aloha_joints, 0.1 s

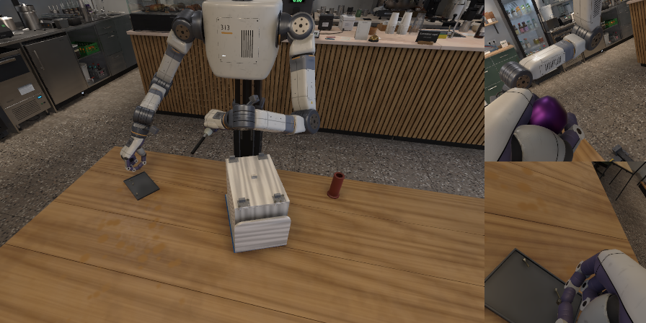R joints -14 36 -5 112 10 -64 56, 438 -362 63, 4 12 -99, 85 -52 -3, 0, tips 18 42 105, 20 54 107, 7 45 62, -10 43 56, -22 42 51. L joints 26 12 -37 102 88 -95 -42, 329 -43 233, -44 -22 -87, 25 90 -36, 0, tips 37 -65 102, 20 -35 72, 5 -34 70, -9 -32 64, -21 -31 61. Torso joints 799. Base. Camera 1103 223 712, -77 -16 -62, -21 98 0
[0.447, 0.218, -0.649, 1.788, 1.533, -1.653, -0.731, 0.00, 0.037, -0.065, 0.102, 0.020, -0.035, 0.072, 0.005, -0.034, 0.070, -0.009, -0.032, 0.064, -0.021, -0.031, 0.061, -0.242, 0.632, -0.085, 1.950, 0.168, -1.116, 0.976, 0.00, 0.018, 0.042, 0.105, 0.020, 0.054, 0.107, 0.007, 0.045, 0.062, -0.010, 0.043, 0.056, -0.022, 0.042, 0.051, 0.799, 0.000, 0.000, 0.000]

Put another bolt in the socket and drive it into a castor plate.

[0.448, 0.219, -0.649, 1.792, 1.531, -1.652, -0.731, 0.00, 0.034, -0.070, 0.098, 0.021, -0.042, 0.054, 0.007, -0.045, 0.056, -0.010, -0.042, 0.057, -0.022, -0.042, 0.048, -0.199, 0.678, -0.130, 1.964, 0.281, -1.099, 0.886, 0.00, 0.019, 0.051, 0.100, 0.021, 0.044, 0.101, 0.007, 0.044, 0.063, -0.011, 0.043, 0.056, -0.021, 0.042, 0.051, 0.799, 0.000, 0.000, 0.000]
